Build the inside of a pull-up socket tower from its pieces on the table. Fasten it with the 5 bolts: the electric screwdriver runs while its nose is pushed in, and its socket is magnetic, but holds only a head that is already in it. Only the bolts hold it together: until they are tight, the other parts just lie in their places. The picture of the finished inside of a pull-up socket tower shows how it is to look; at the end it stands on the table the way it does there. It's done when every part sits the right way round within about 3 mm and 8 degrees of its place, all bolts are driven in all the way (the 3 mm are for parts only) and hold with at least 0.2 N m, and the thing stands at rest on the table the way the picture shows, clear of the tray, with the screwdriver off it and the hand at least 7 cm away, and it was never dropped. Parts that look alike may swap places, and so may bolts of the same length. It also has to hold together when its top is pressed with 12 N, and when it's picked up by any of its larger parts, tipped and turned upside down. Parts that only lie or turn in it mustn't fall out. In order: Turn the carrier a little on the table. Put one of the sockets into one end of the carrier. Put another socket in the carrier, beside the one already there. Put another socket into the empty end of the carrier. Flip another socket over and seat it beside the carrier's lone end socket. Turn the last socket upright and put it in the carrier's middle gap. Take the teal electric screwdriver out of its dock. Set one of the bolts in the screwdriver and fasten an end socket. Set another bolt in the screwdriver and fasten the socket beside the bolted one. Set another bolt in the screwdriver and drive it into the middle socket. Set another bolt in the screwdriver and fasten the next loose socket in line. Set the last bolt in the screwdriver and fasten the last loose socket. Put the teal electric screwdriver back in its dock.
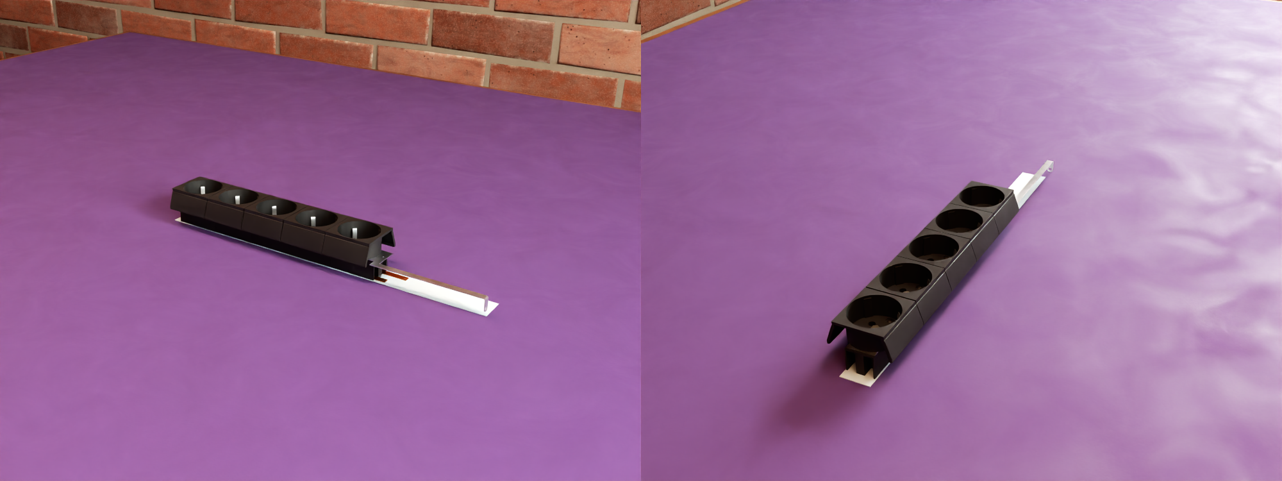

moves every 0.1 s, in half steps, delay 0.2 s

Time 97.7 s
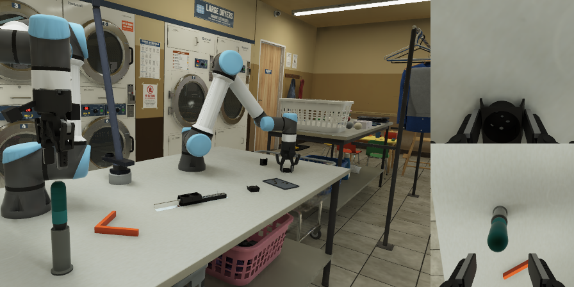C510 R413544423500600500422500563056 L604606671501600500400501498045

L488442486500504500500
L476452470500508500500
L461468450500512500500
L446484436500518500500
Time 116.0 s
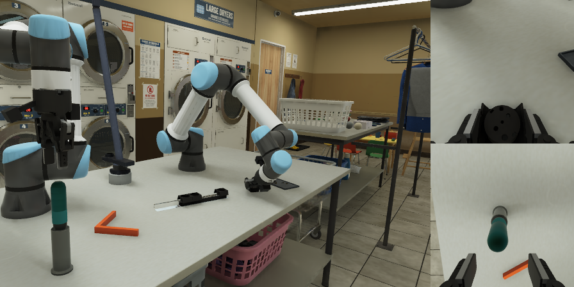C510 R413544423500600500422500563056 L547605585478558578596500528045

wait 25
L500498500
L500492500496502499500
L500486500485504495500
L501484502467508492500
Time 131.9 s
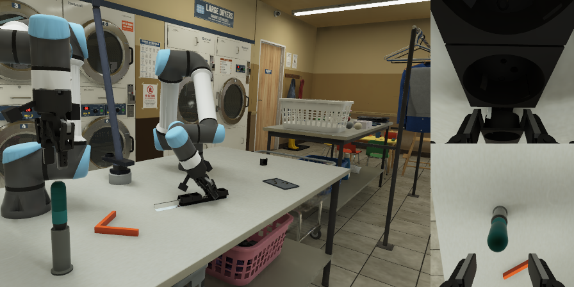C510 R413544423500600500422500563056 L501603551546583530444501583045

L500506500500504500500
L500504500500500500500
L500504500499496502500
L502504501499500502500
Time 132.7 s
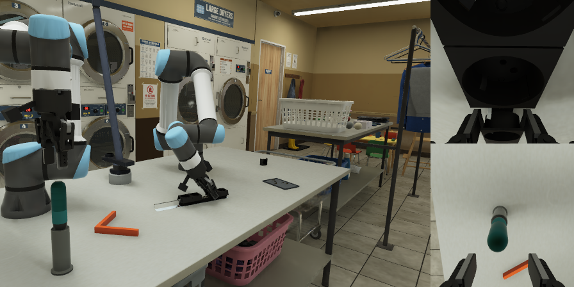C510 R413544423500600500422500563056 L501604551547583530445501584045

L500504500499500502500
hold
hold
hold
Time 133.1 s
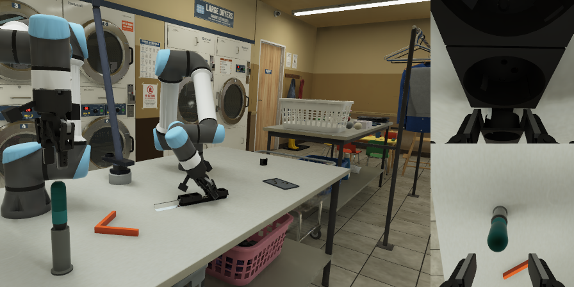C510 R413544423500600500422500563056 L501603551547583530444501583045

L500504500500500500515
L500504500500500500513
hold
hold
L500496500
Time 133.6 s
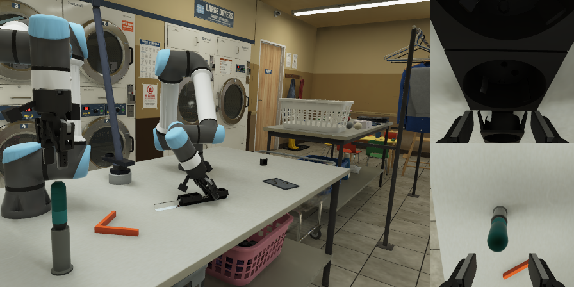C510 R413544423500600500422500563056 L501604551547583530444501583057

L500486500
L496472499500500500504
L493458496
L492454493
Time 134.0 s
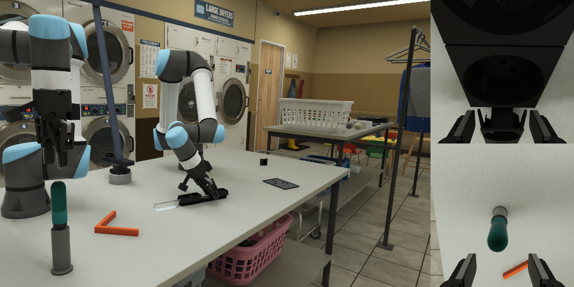C510 R413544423500600500422500563056 L501603551547583530444501583058

L492464493
L493476496
hold
hold
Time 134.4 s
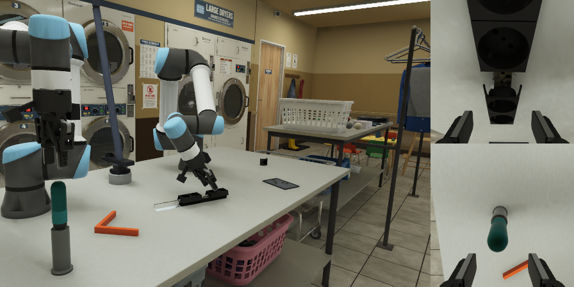C510 R413544423500600500422500563056 L500594550547583530444501583062

hold
hold
hold
hold
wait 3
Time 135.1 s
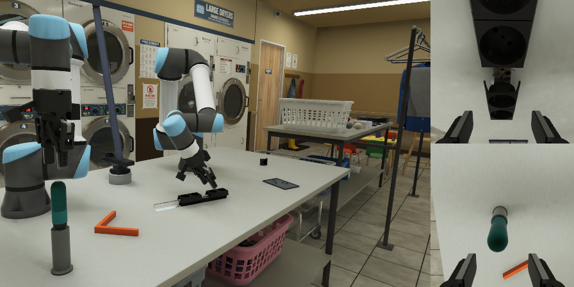C510 R413544423500600500422500563056 L499593550547583530444501583062

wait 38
L502498501
L503492505
L506486514501498502500
L517482534502494507500
L527482556503492511500
L537486576502490513500
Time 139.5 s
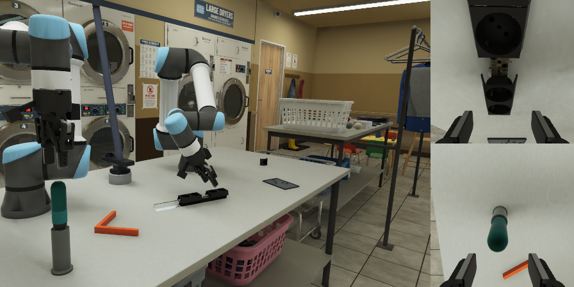C510 R413545423500600500422500563056 L501591552545584531443500582062

L542490588504488516500
L544492595503486518500
L544494595501486517500
L545494593499488516500
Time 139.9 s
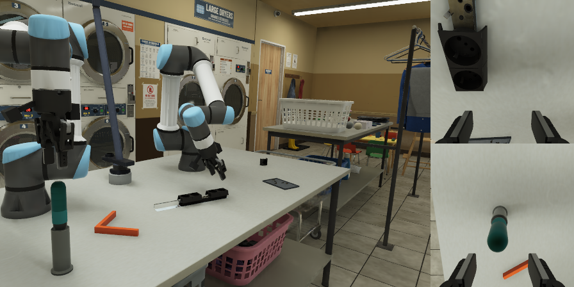C510 R413545422500600500422500563056 L509588569533587536438492578062

L547492594499488516500
L546490596498488514500
L547492594496488513500
L547494594496488513500
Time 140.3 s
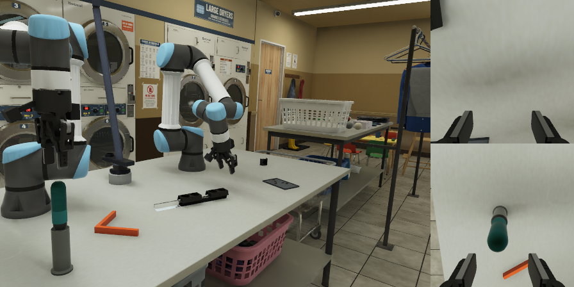C510 R413545423500600500422500563056 L519587590519591537432485572062

L547494594496490513500
L546492596495490511500
L547492594493490508500
L549492594491490508500
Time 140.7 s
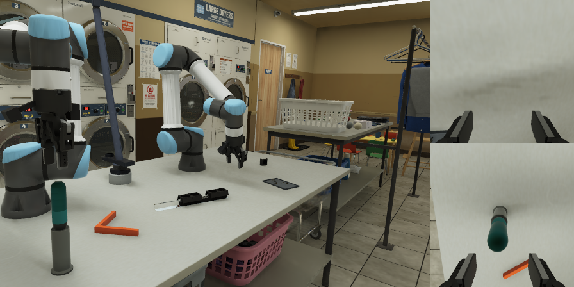C510 R413545423500600500422500563056 L528585611506594533429481567062

L547492594491490508500
L545492593492490506500
L545492591493492504500
L547494594491492503500
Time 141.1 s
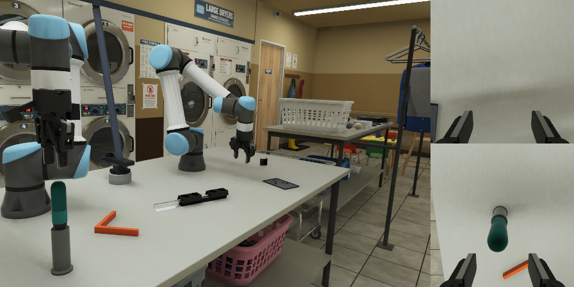C510 R413545423500600500422500563056 L538584632498597526425481563062

L547492594491492503500
L547492592491492501500
L549492592492492500500
L549492594490492499500
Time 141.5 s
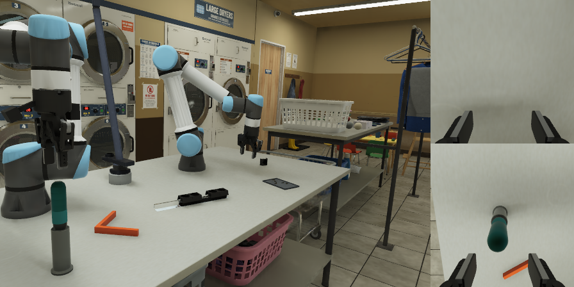C510 R413544423500600500422500563056 L548582652493598517422484560062

L548492596490492497500
L548492596491492495500
L549492594493492496500
L551492595494492494500
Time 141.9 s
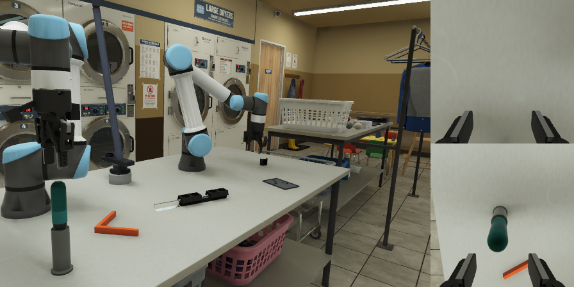C510 R413544423500600500422500563056 L558581673494599509418490556062

L549494592494494492500
L543494586496494493500
L538494574495494494500
L528496552497496495500
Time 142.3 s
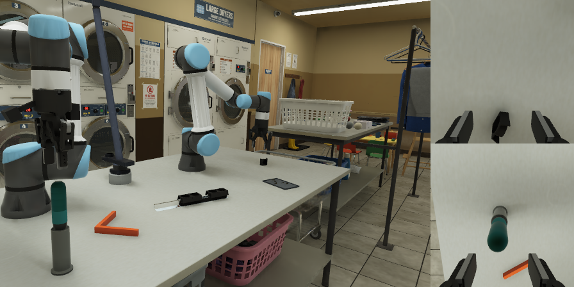C510 R413544423500600500422500563056 L568579693498600502415497552062

L518498531499498496500
L507498512
L501500504
hold
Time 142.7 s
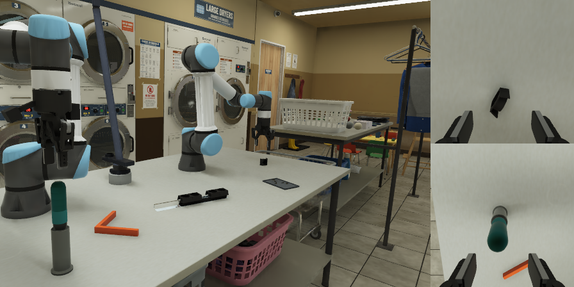C510 R413544423500600500422500563056 L573579703501600500413500550062

hold
hold
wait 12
L501500498499502502500
L503502497501510504500
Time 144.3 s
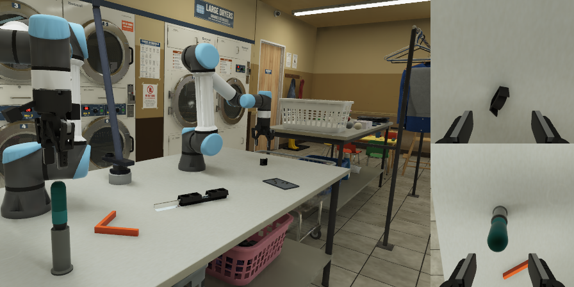C510 R413544423500600500422500563056 L573579703501600501413500550062

L506506495503522511500
L509508492506538521500
L514510490508552528500
L517512486507562533500
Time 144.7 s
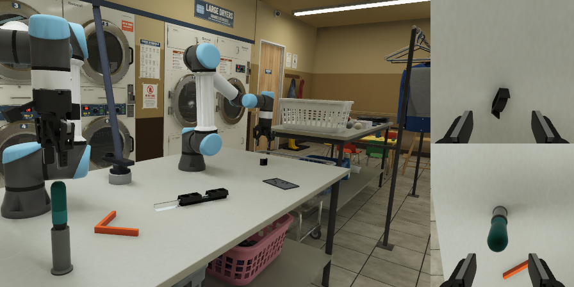C510 R413544423500600500422500563056 L574579702495600502420495560062

L517516484507568538500
L517516486507570540500
L519514485504572541500
L519514485504572543500
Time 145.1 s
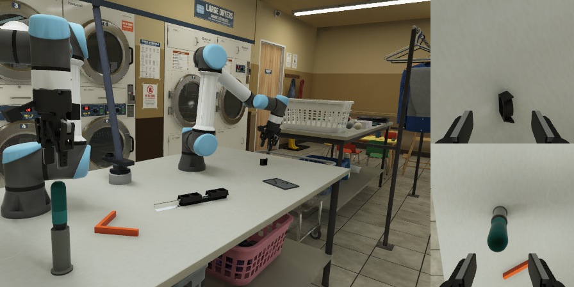C510 R413544423500600500422500563056 L578582699473595516461474588062

L519514485503572545500
L519514485503570545500
L519512485502570547500
L519514485501570551500
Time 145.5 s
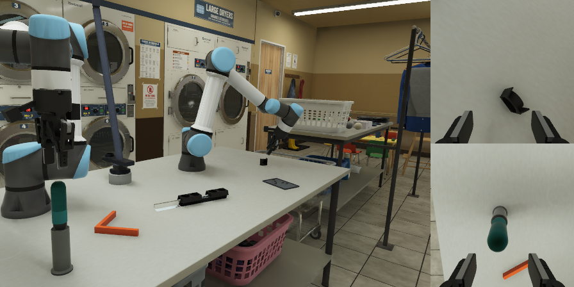C510 R413544423500600500422500563056 L582585696458583537521470593062

L519516487502566549500
L516522488504558543500
L513526491503546537500
L508534494503530526500
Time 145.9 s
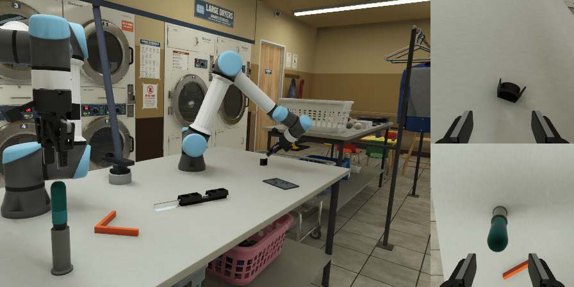C510 R413544423500600500422500563056 L586589693456566560573487568062

L506536495502518515500
L502530499
L500518500500502500500
hold
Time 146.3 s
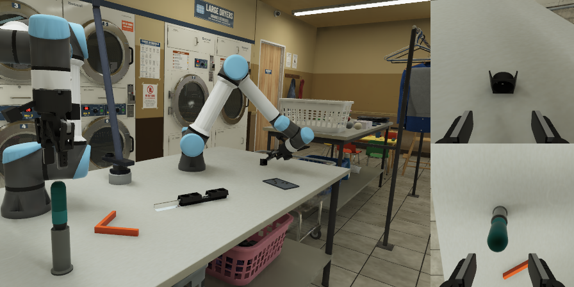C510 R413544423500600500422500563056 L588596692458558570586500551062

L500502500
hold
hold
hold
hold
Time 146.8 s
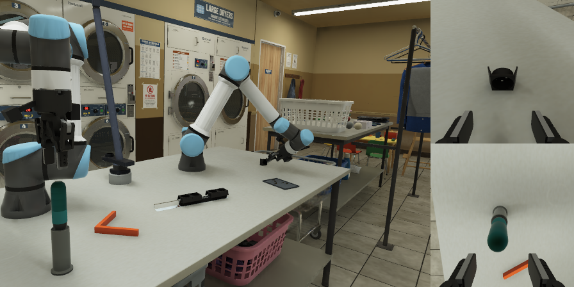C510 R413544423500600500422500563056 L588597692459558570586500551062

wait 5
L496502505
L492504514
L486508527
L481512536
L475514542
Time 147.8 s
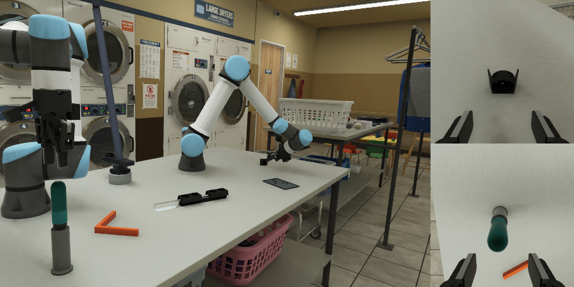C510 R413544423500600500422500563056 L587598694459558570586500551062

L474514544500500500497
L477512541
L481512534501502498495
L483510528
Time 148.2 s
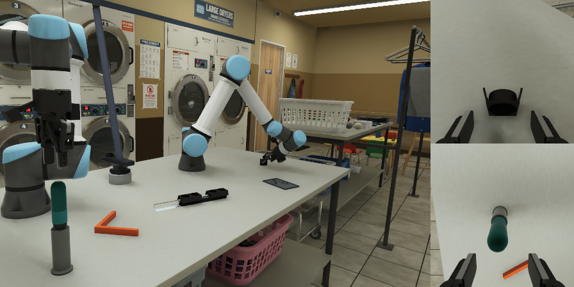C510 R413544423500600500422500563056 L581601703458558570586500551058

L487508521502500501500
L494504513
L496502505
hold
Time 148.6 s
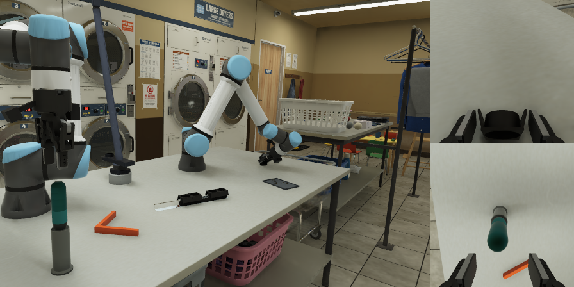C510 R413544423500600500422500563056 L578603709459558570586500551056

L499500502
L500500500500500500483
L500500500
hold
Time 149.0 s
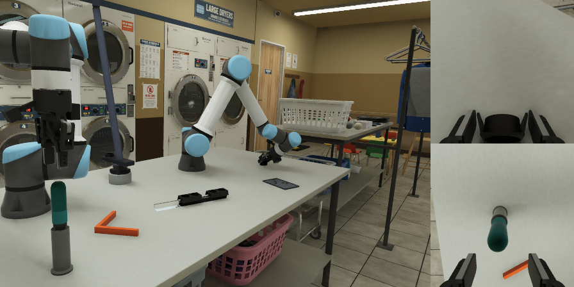C510 R413544423500600500422500563056 L578603710459557571586499551056

hold
hold
L500500500500500500492
hold
hold
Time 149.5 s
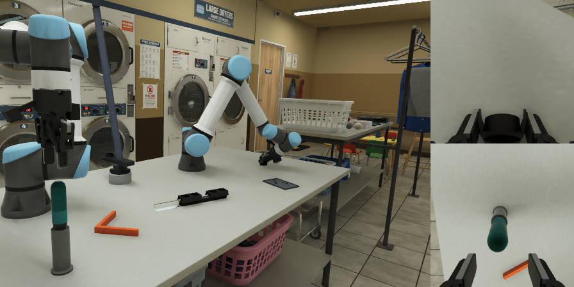C510 R413544423500600500422500563056 L578603709459557571586499551045

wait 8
L500498500
L500490500
L500480500
L497466495501500498500
L493456488502500494500
L486458471504498487500
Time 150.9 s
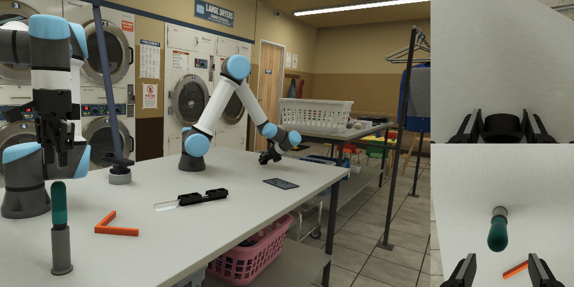C510 R413544423500600500422500563056 L578601709459558571586499551045

L475468453506496481500
L465480435509494471500
L457492420511494464500
L452498412510494461500
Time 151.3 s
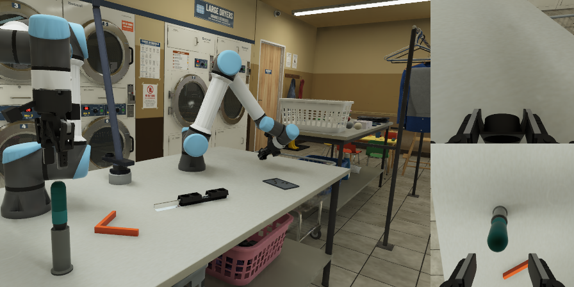C510 R413544423500600500422500563056 L574593703464559572585490552045

L451500408508492461500
L451502406505492462500
L452502410503492461500
L453502408500490460500
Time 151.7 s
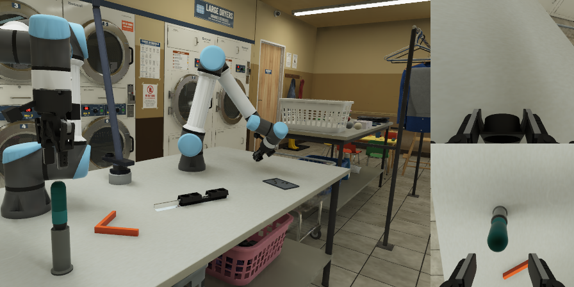C510 R413544423500600500422500563056 L565591684478562575575462553045

L453502406497490461500
L453502408497490463500
L455502409495490463500
L455500407493490462500
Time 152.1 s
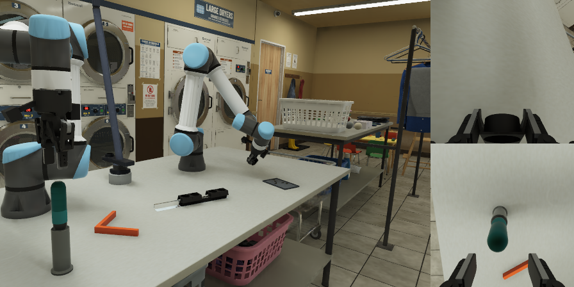C510 R413544423500600500422500563056 L554592664493565576557441557045

L455500409490488464500
L453500408490488465500
L451502408488488465500
L453502408485488466500
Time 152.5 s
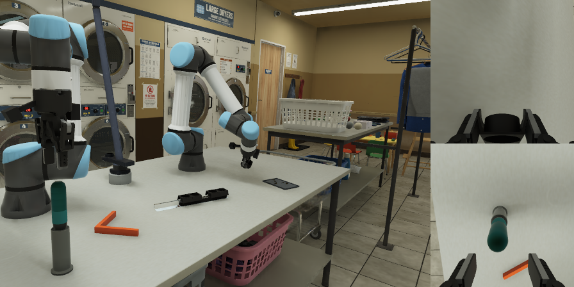C510 R413544423500600500422500563056 L544592643507568573533430563045

L453502408485488468500
L451500406483488468500
L451500408482488469500
L453500408480488471500
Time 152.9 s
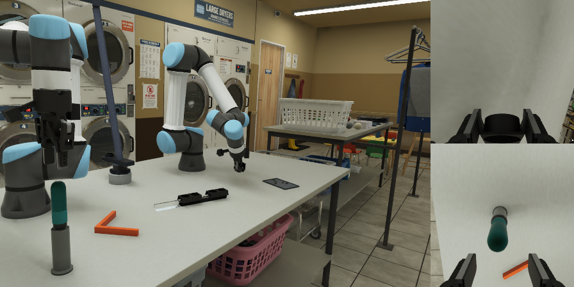C510 R413544423500600500422500563056 L534592623519571568509430571045

L455500409479486473500
L453502406478486475500
L451502406476486476500
L451502406476486476500
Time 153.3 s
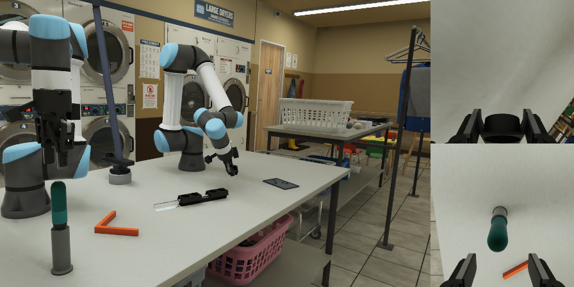C510 R413544423500600500422500563056 L523592603530574560486441580045

L454500404475486478500
L456500405475486480500
L454500404473486479500
L454502404472486481500
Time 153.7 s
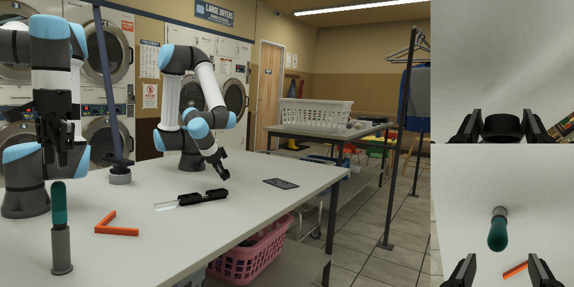C510 R413544423500600500422500563056 L512592583539577551468459585045

L453502406472486483500
L453504408473486486500
L455508413474486488500
L465516429480488492500
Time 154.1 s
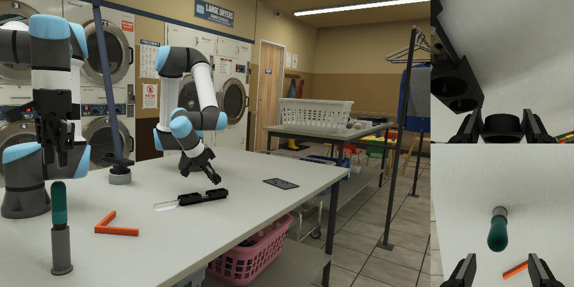C510 R413544423500600500422500563056 L502592562545580540454482587045

L478522449485492493500
L490524472490496497500
L495522488
hold
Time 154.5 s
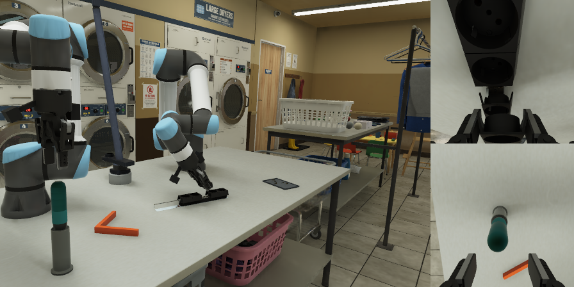C510 R413544423500600500422500563056 L494595547548581533445499584045

hold
L500500500498500499500
hold
hold
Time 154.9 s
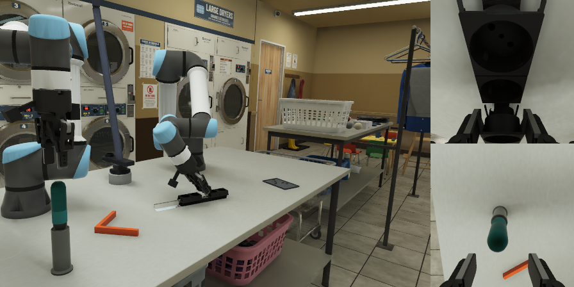C510 R413544423500600500422500563056 L493597546548582531445500584045

hold
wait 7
L500502500
L502506499
L502508499
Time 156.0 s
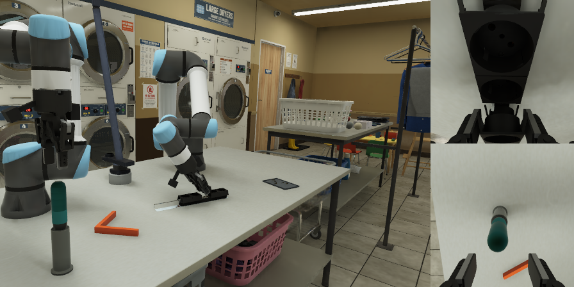C510 R413544423500600500422500563056 L493598546548582531445501583045

L501510498
L501510498
L500510500
L500510500
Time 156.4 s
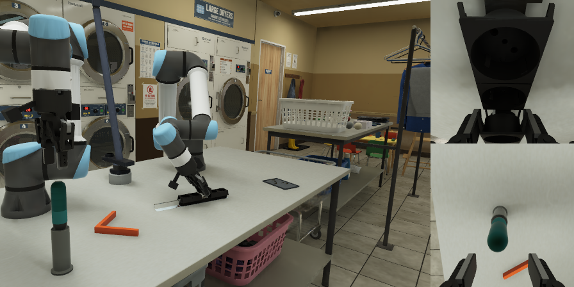C510 R413544423500600500422500563056 L493600545548582531445501583045

L500510500
L500510500
L500500500
hold
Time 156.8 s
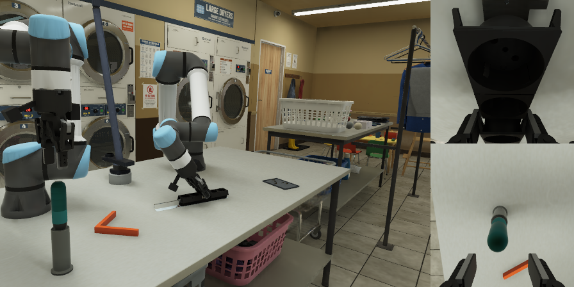C510 R413544423500600500422500563056 L493601545548582531445501583045

hold
hold
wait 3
L498502501
L498504499
